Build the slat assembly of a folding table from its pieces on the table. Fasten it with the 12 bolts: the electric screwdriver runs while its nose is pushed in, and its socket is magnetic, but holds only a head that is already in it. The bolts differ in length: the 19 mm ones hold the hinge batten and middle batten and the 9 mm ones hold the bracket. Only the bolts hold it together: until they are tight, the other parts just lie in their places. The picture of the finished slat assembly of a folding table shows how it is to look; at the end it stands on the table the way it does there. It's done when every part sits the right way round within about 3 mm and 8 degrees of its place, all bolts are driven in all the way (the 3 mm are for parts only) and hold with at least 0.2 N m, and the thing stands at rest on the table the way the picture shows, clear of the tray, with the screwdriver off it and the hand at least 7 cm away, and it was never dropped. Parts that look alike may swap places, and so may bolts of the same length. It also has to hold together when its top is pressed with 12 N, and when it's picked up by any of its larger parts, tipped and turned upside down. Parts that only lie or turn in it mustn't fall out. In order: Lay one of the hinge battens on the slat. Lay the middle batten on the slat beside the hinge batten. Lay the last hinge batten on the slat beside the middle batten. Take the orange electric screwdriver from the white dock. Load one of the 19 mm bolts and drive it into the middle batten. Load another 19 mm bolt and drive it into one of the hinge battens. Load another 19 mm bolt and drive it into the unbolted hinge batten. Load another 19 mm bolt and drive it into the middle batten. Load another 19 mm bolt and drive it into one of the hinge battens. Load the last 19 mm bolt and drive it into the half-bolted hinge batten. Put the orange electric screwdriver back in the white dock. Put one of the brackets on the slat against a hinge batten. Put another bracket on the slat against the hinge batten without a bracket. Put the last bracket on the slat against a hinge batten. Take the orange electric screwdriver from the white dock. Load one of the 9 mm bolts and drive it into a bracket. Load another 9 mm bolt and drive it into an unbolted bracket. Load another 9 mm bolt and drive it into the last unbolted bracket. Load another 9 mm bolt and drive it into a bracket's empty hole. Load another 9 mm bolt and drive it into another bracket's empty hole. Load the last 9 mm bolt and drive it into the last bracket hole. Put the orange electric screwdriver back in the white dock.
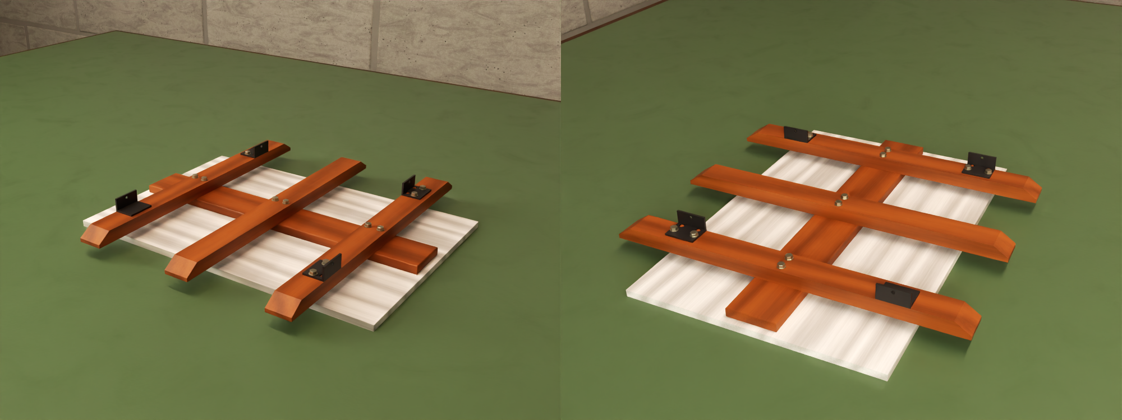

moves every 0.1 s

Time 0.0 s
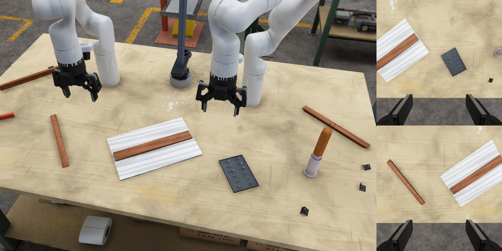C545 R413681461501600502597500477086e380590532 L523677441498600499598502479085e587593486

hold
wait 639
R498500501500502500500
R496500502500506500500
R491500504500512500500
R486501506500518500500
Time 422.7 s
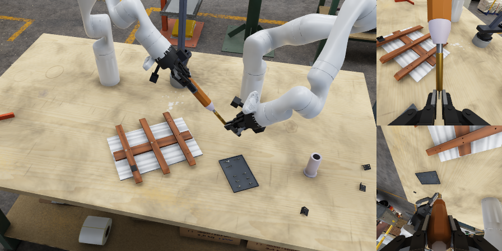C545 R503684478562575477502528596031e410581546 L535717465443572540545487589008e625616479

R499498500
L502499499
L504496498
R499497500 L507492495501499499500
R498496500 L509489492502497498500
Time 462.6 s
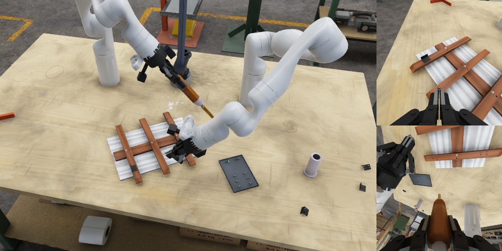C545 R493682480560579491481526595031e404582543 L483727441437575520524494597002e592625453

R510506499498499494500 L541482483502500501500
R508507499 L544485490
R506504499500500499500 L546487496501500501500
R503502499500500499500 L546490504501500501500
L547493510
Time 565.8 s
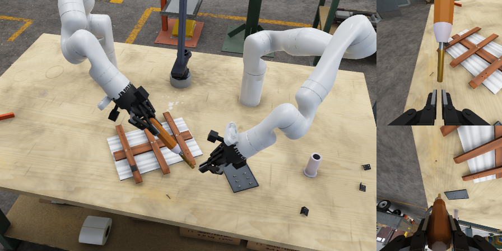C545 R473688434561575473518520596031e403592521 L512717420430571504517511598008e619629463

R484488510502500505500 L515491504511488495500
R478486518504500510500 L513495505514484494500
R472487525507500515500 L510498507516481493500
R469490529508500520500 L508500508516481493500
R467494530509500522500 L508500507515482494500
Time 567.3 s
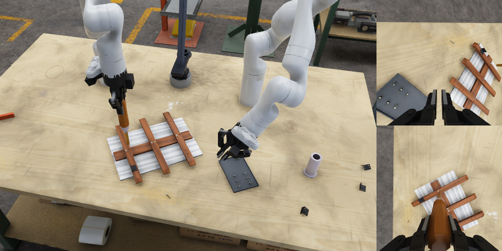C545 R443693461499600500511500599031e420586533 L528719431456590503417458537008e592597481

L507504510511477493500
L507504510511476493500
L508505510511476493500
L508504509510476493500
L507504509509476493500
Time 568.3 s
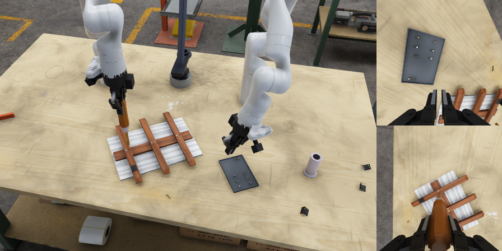C545 R443693461499600500511500599031e420586533 L537725442474597503420481443008e571589490

L507505509506476494500
L507506509506476493500e477497507
L507506509505476493500e471498507
L506506509504475494500e468499508
L506507508504474494500e467500507
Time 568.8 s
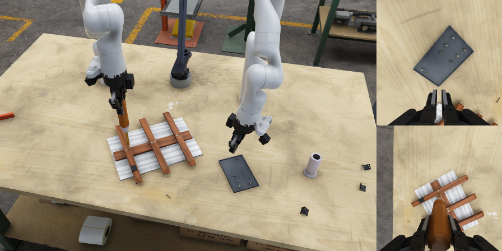C545 R443693461499600500511500599031e420586533 L541728447483599503453495412008e558587494

L506508508504475494500e467502506
L506508508503476494500
L505508507502476494500
L505509506502475494500
L505510506502474494500
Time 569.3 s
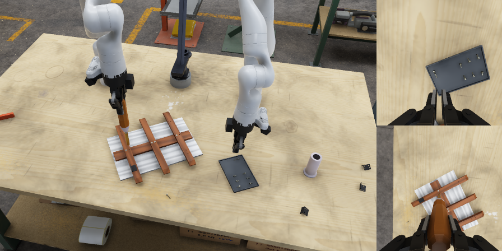C545 R443693461499600500511500599031e420586533 L544732452492600502499502400008e545589496

L504511505501475494500
L503513505501479495500
L502514503500484496500
L501515501500491497500
L501515501500496499500
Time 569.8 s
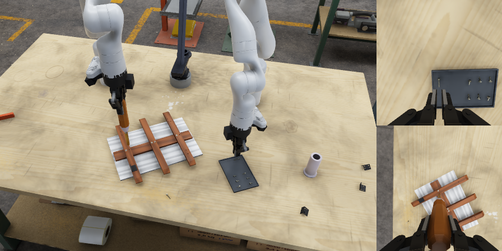C545 R443693461499600500511500599031e420586533 L545739454499600501529502404008e535593493

L500512501
L501507500500499500500
L500503500
hold
hold
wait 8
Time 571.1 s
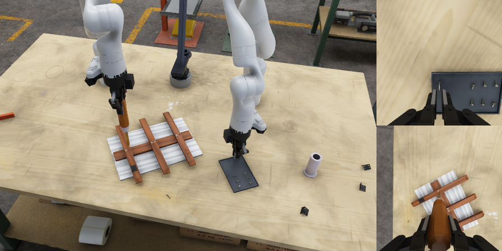C545 R443693461499600500511500599031e420586533 L545742454499600502530502405008e534595490

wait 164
R500498500 L500498500
R500497500 L500496500
R500493500 L499490500500501500500
R500489500 L499485500500502500500
R500485500 L498480498500507500500
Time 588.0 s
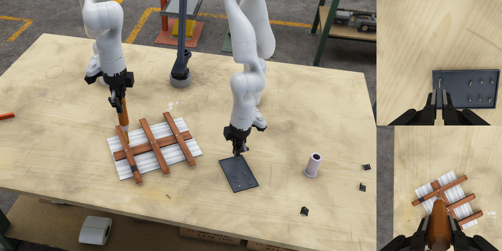C545 R443690462499600500511500599031e419586533 L544738454499600502529502404008e535593494

R500484500 L497478497500513500500
R500486500 L494479496500519500500
R501488500 L492483495500523499500
R500493500 L490488494500526499500
L488490493500527500500
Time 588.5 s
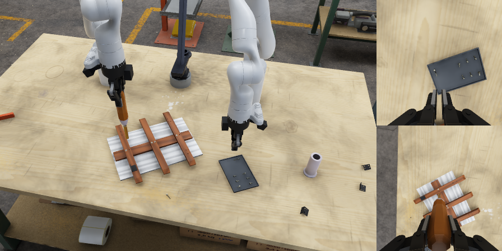C545 R443684462499600500511500599031e419585535 L542729452500600502498502400008e538588500

R500499500 L488492492500527500500
L487493491501527500500
L487495490501527500500
L486495490500527500500
L485496491500527500500
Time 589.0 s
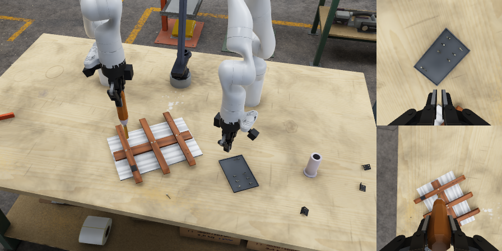C545 R443684462499600500511500599031e419585535 L534725445501600502445502417008e540588499

L486497491500527500500
L486498490500526500500
L486498490500526500500
L486499490500527500500
L485499490500527501500
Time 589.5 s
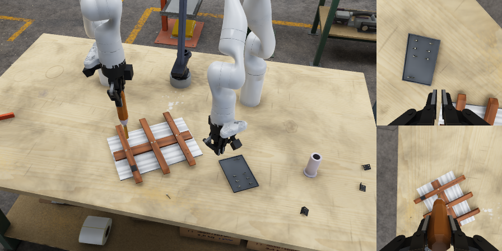C545 R443684462499600500511500599031e419585535 L526723440502600501411503454008e541590495

L485499490500527501500
L486499490500527500500
L485499490500527500500
L486500490500526500500
L486501491500526500500
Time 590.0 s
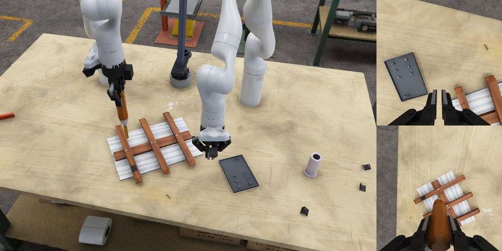C545 R443684462499600500511500599031e419585535 L517723434503600500400503504008e541593490

L485501491500527501500
L485500490500527501500
L486501490500527500500
L485501490500527500500
L486501490500526500500
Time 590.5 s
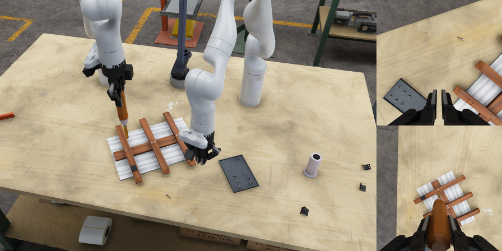C545 R443684462499600500511500599031e419585535 L509723429502600499412503548008e542597483

L485502491500527500500
L485502490500527501500
L486503490500526500500
L486503490500526500500
L484503492500527501500
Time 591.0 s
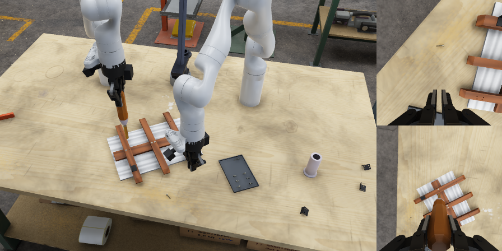C545 R443684462499600500511500599031e419585535 L500724424502600498451502587008e541602476

L487503490500527500500
L485503490500527500500
L485504491500527500500
L487506491500527501500
L487506490500527501500
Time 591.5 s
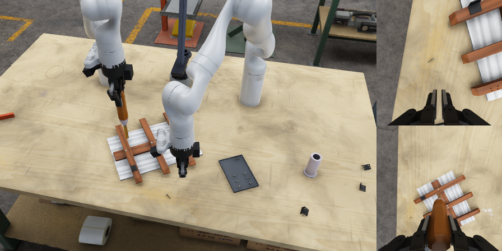C545 R443684462499600500511500599031e419585535 L493726420501600498495502600008e541608469

L487506490500526500500
L487507491500526500500
L488508492500527500500
L489510492499527500500
L489511493500527500500
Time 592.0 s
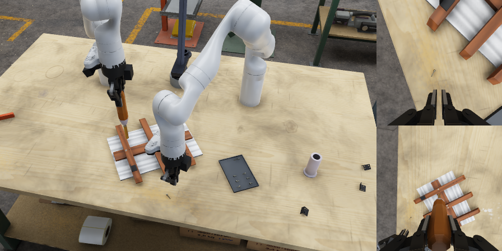C545 R443684462499600500511500599031e419585535 L485731416500600497549503587008e539616462

L490513494500526500500
L493514495500523500500
L494516497500519500500
L496518498500512500500
L498516498499506501500
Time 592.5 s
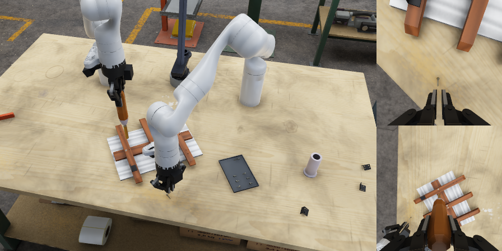C545 R443684462499600500511500599031e419585535 L482738414499600498577502563008e538625456

L499512500500503501500
L500509500500501500500
hold
L500502500
hold
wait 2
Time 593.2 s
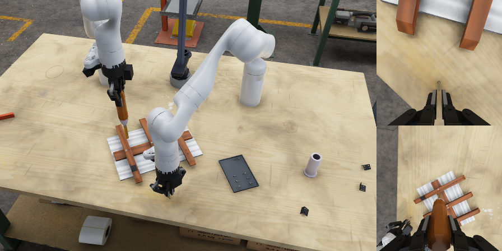C545 R443684462499600500511500599031e419585535 L482743414499600498580502560008e537627455

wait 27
L500501500
L500502500
L500505500
L499507500
L499508500
L499507499
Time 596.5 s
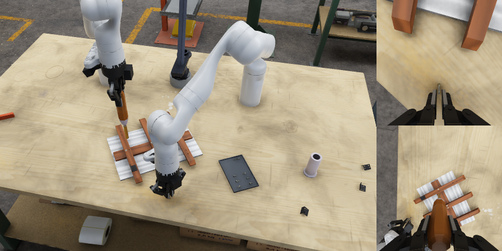C545 R443684462499600500511500599031e419585535 L481746414499600498580502560008e537628454

L500506499
L500505500
L500504501
L500503501
L500503500
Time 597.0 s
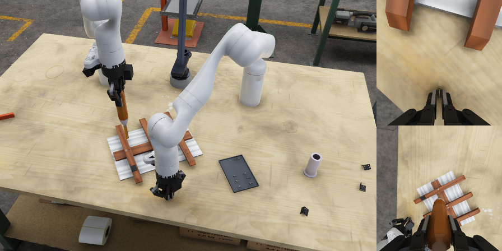C545 R443684462499600500511500599031e419585535 L481748414499600498580502560008e536629454

L499502500
L500502500
L500503500
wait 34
L500502500
hold
L500501500
hold
hold
hold
hold
hold
hold
hold
hold
hold
L500501500500500500492
hold
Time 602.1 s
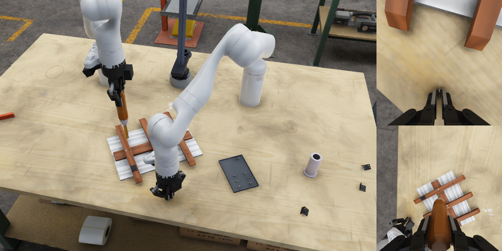C545 R443684462499600500511500599031e419585535 L481748414499600498580502560003e536630454

hold
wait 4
L500500500
L500498500
L500495500
L500491500
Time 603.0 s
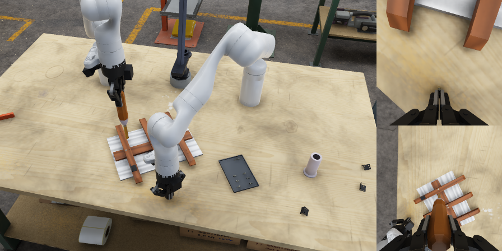C545 R443684462499600500511500599031e419585535 L481747414499600498580502560002e536629454

L500489500
L500489500
L500491500
L500494499
L500498500
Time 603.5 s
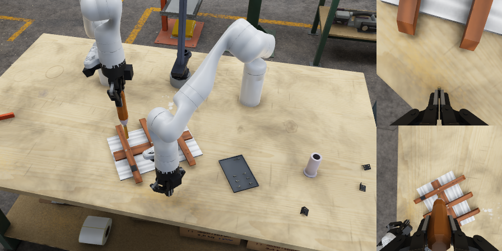C545 R443684462499600500511500599031e419585535 L481743414499600498580502560002e537627455

L500499500
hold
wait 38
R501498499500500499500 L500498500500500501500
R503494496498501496500 L500492500500498503500
R506489490496502492500 L502484500501495506500
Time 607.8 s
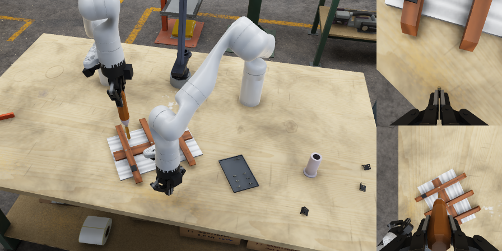C545 R444683460503600498512501599031e418585535 L481740414496600498578504562002e538625455

R510481483494503486500 L504473500503492510500
R515477476492505480500 L506464501505489514500
R518476472491506476500 L509457501506487517500
R522479469490506475500e477499502 L513456502507487518500
R525484466490506475500e473502495 L517456503509486518500
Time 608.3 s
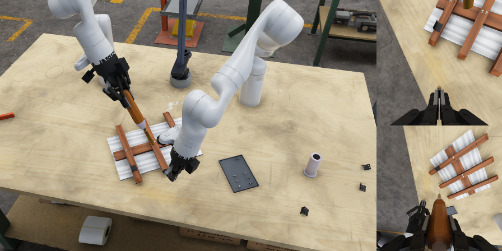C545 R454672446540590481523510597031e409584538 L487720414469595503560517578002e560615458

R526490467491505475500e472505488 L520459504510486519500
R526499470493504478500 L524468504511487519500
R523504476494504484500 L526479504512488518500
R519508485497502490500 L524491505511489517500
R513508491498501495500 L519499505510491514500
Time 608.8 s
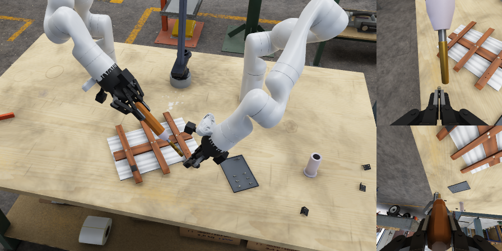C545 R465674434562573470532511594031e400587530 L499707416440580509535515592002e590613462

R507507495 L513504504508494510500
R506503499500500499500 L508503502505496507500
hold
L502500500
hold
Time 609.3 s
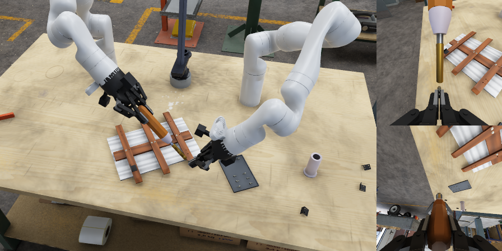C545 R467675433562572470532511594031e400588528 L502708417433574511529512595002e600618462

hold
hold
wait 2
R500499500499500499500
hold
hold
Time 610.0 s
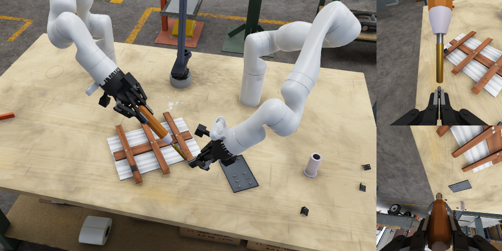C545 R467675433563572470532512594031e400588528 L503708417434574511529512595002e600618462

hold
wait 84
R500500499
R501500499
R502501499
R503501499
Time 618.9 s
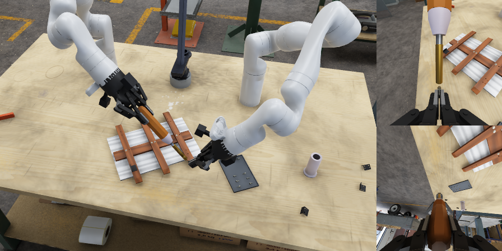C545 R468676433563572469532512594031e400588528 L503708417434574511529512595002e600618462

R503502499
R503502499
R503502499
R504503499
R504503499 L500500500500500500507
